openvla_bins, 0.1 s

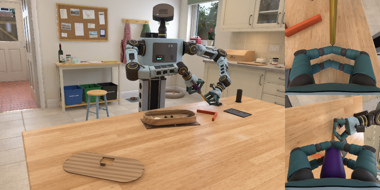R 377 -31 1502, 60 62 51, 76 -64 -11, 4, tips 19 -10 108, 19 10 107, -19 12 107, -19 -12 107. L 459 66 1574, -64 75 -16, -49 -23 84, 0, tips 19 4 108, 19 -4 108, -19 -8 108, -19 2 105. Base. Camera 1228, 2 -97 -25

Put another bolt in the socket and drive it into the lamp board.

128 128 128 127 128 128 0 128 128 128 128 128 128 128 128 128 128 128 128 128 128 128 128 128 128 0 128 128 128 128 128 128 128 128 128 128 128 128 128 128 128
